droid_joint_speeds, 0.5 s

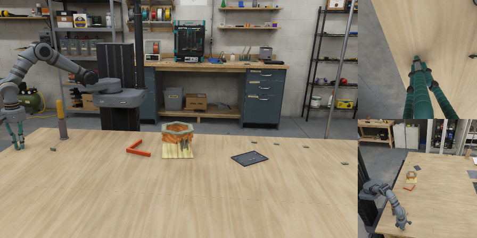R joints 37 -2 47 94 -12 46 100, 520 -331 14, 0 0 -100, -55 84 0, 19. Torso joints 680. Base. Camera 1681 571 595, -94 -8 -33, -9 100 0

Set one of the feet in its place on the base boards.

[0.00, 0.00, -0.08, -0.01, -0.03, 0.11, -0.03, 0.89, 0.000, 0.000, 0.000, 0.000]
